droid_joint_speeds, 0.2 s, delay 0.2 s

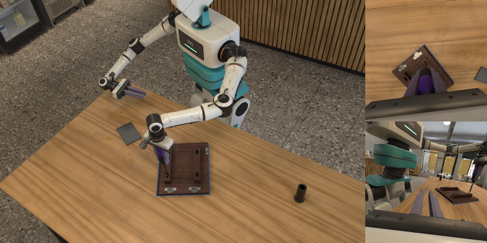R joints 49 37 -65 49 145 -107 66, 400 -161 141, -50 86 -7, 87 50 0, 17. L joints 86 40 -82 63 -95 94 -135, 584 325 184, 0 0 -100, 37 -93 0, 31. Torso joints 373. Base. Camera 974 1223 1479, -34 -59 -74, -80 59 -10

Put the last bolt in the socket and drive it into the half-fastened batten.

[0.00, 0.00, 0.00, 0.00, 0.00, 0.00, 0.00, 0.87, -0.06, 0.00, -0.01, 0.02, -0.02, -0.06, 0.01, 0.82, 0.000, 0.000, 0.000, 0.00]
